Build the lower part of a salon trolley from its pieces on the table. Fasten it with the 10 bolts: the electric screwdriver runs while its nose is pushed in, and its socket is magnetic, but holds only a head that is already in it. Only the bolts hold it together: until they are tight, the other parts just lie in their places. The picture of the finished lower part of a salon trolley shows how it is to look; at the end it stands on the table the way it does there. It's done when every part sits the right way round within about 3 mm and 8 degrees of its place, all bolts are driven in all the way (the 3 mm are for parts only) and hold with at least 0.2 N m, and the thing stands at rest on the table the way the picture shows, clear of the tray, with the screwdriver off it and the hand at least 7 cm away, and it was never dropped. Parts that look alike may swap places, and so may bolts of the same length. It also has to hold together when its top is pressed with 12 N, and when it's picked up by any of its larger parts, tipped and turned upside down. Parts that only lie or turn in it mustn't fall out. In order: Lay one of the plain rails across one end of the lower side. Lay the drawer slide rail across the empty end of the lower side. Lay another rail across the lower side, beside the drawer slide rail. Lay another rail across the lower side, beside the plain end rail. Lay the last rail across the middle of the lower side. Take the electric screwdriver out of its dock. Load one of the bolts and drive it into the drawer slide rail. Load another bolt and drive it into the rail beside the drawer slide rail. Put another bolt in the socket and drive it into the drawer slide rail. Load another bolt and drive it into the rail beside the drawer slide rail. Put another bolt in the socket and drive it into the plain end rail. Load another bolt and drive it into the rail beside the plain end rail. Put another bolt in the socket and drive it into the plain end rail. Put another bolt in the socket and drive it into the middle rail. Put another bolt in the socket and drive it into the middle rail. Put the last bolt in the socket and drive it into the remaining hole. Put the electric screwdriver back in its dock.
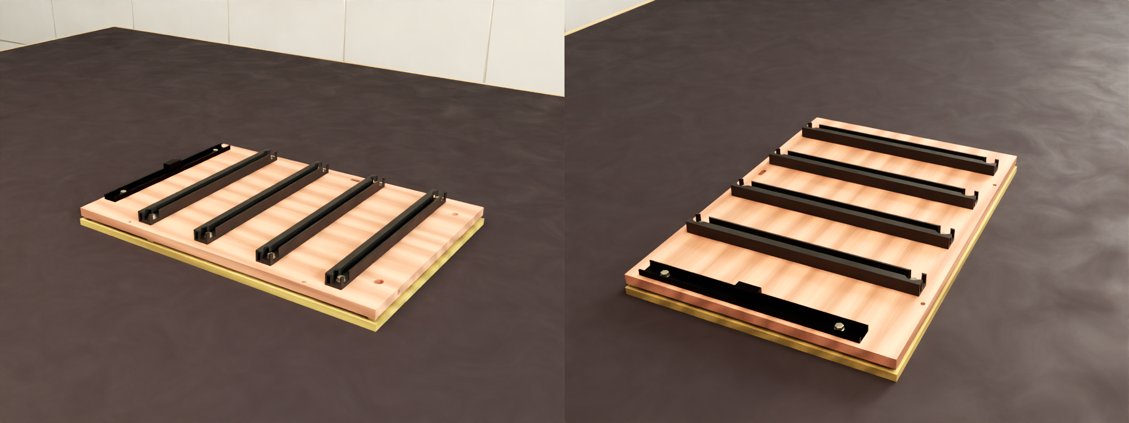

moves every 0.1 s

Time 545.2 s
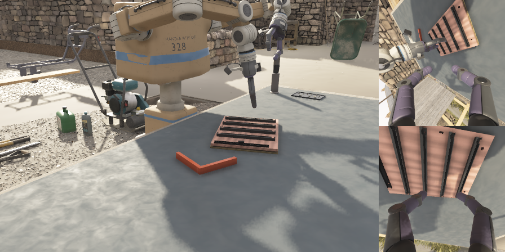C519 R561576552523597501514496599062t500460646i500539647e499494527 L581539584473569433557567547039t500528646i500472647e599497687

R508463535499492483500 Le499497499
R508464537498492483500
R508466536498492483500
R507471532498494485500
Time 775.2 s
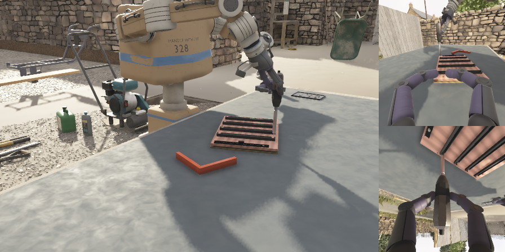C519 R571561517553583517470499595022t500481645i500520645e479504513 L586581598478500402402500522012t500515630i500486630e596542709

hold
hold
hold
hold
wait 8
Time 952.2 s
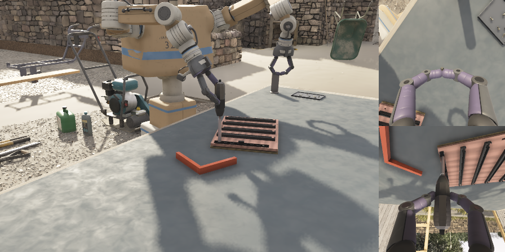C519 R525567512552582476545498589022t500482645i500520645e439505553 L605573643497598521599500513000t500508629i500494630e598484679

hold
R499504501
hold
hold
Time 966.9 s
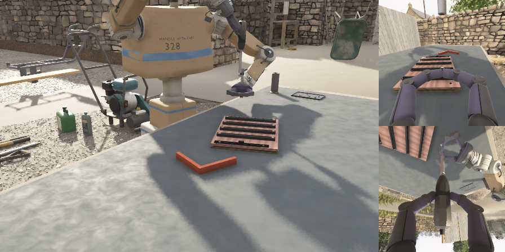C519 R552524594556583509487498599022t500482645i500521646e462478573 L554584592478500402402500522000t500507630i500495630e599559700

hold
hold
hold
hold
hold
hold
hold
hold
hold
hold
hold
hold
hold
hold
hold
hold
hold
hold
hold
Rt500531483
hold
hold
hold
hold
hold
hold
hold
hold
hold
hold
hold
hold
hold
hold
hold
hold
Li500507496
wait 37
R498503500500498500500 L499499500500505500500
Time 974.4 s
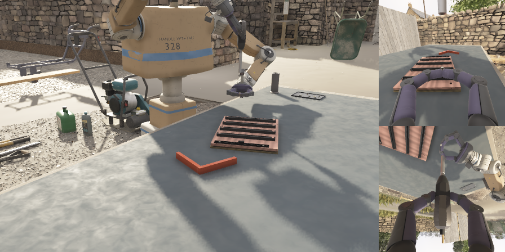C519 R552524594556583509486498599022t500482645i500521646e462478573 L553584592477500403403500523000t500508630i500495630e599559700

R498511499500495500500 L499499500500514500500
R499521498500491500500 L500499500500515500500
R499529496500488500500
R499531496500490499500 L499498501500503499500
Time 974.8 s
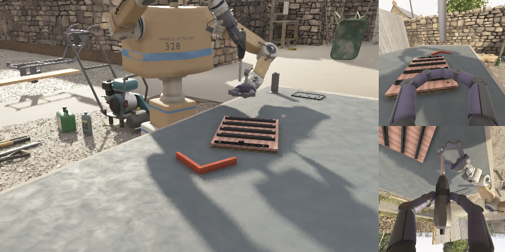C519 R552535593554583517473498596022t500482645i500521646e462484569 L553584592463500407407499537000t500507630i500495630e601555700

R498525498500495499500e500515491 L498498501
R498515500
R498506501
hold
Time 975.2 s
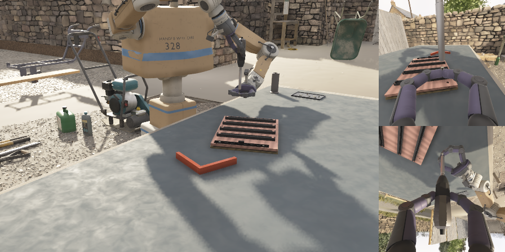C519 R552541593554582518470499596022t500482645i500521646e462488566 L553584592462500407407500538000t500507630i500495630e602554700

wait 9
Ri500454471
hold
hold
Rt500531484
hold
hold
hold
hold
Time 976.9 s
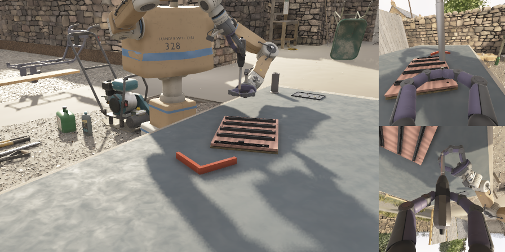C519 R552541593554582518471498596022t500481645i500520646e462488566 L553584592462500407407500538000t500507630i500495630e602554700

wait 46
L499497501
L499495502
L499494502
L499493501
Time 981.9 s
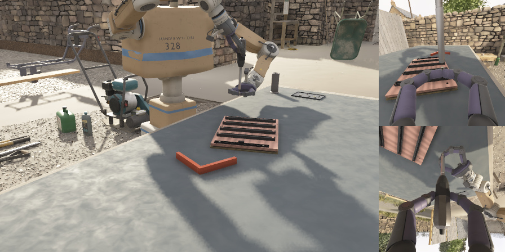C519 R552541593554582518471498596022t500481645i500520646e462488566 L553583593462500407407500538000t500507630i500495630e602554700

L499493500
L498493500
hold
L498497501
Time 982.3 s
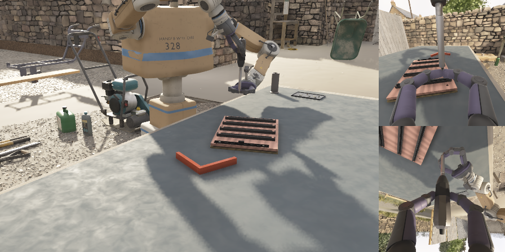C519 R552541593554582518471498596022t500481645i500520646e462488566 L553581592463500407407500537000t500507630i500495630e603553701

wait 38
L499498500
hold
hold
L499498500
hold
hold
hold
hold
hold
hold
hold
hold
hold
hold
hold
hold
hold
hold
hold
hold
Ri500455470
hold
hold
hold
hold
hold
hold
hold
hold
hold
hold
hold
hold
hold
hold
hold
hold
hold
hold
hold
hold
L499498500
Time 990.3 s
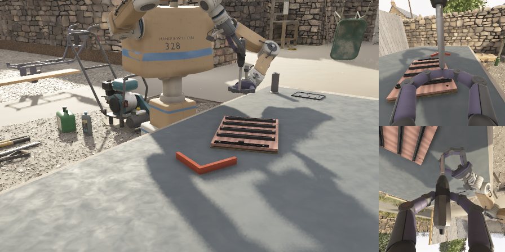C519 R552541593554582518471498596022t500481645i500520645e462488566 L553580592462500407407500538000t500507630i500495630e603553701

L499495500
L499493500
L499495500
hold
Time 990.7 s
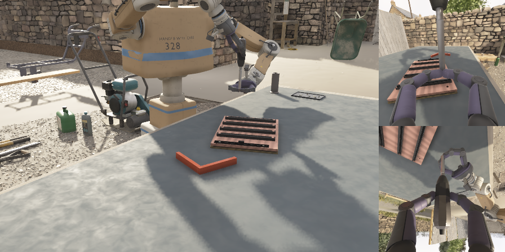C519 R553541593554582518471499596022t500481645i500520645e462488566 L553579592462501407407500538000t500508630i500495630e603552701

L499497500
hold
hold
hold
hold
hold
hold
hold
hold
hold
hold
hold
hold
hold
hold
hold
hold
hold
hold
hold
hold
Li500507495
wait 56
Lt500498499i500505497
Lt500499500i500501500
L499499501t500502500i500498500
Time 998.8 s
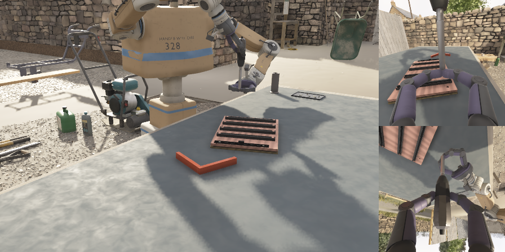C519 R552541593554582518471499596022t500481645i500520645e462488566 L553579592462500407407500538000t500508630i500495631e603552701

Lt500504500i500496500
Lt500507500i500491500
Ri500455471 L499501502t500508500
L499502505t500507500
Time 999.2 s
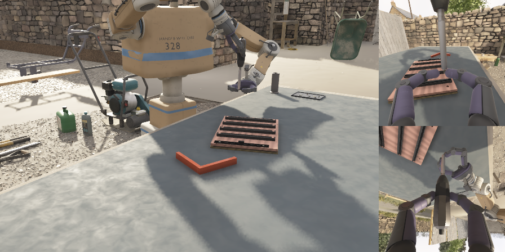C519 R552541593554583518471498596022t500481646i500520645e462488566 L553579593463500407407500537012t500516630i500487631e603552701

Rt500532483 L501504509t500503500i500498500
R498497499 L502504510t500499500e502499504
R497494496 L501503506t500497500
R495492489499501500500
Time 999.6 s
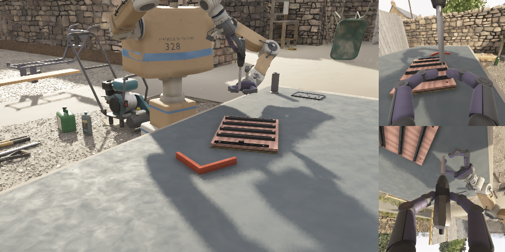C519 R552541592554582518471498596022t500481646i500520645e462488566 L554581596463500407407500537013t500516630i500486631e604552703

R491494479499502500500
R486500470500504500500
R481503461500505500500
R479505454500505500500
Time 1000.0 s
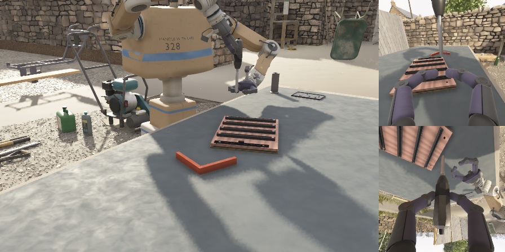C519 R546541577554583514476499597022t500481646i500520645e455489563 L554581596462500407407500538012t500515630i500486631e604552703

R479506454500505500500
R479507453500506500500
R479508452499506500500
R480509452499506500500
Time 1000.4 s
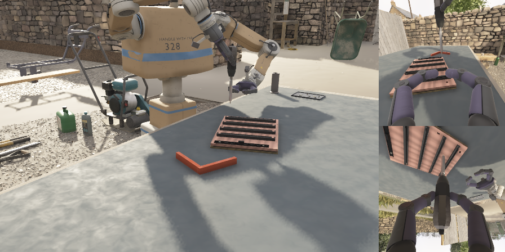C519 R538545557555583510484499599022t500481646i500520645e446492558 L554581596462500407407500538012t500515630i500486631e604552703

R480510453499506500500e486506494
R480512454499506500500
R481514456499505500500
R482518457500505499500
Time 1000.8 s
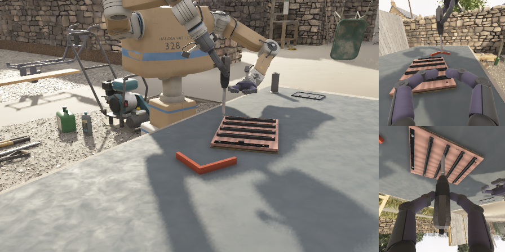C519 R531550539556583506491499600022t500481646i500520645e441496556 L554581596462500407407500538012t500515630i500486631e603552703

R485521467500504499500
R489523480499503500500
R495519491
R498512499
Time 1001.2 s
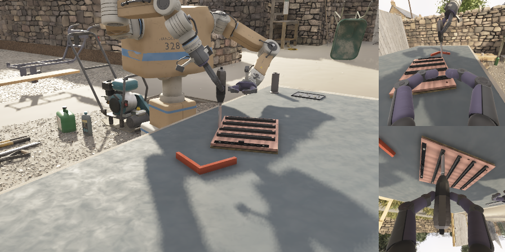C519 R527561528556582503495500600022t500481646i500520645e439501554 L554581595462501407407500538012t500515630i500486631e603552703

R500505502
hold
hold
hold
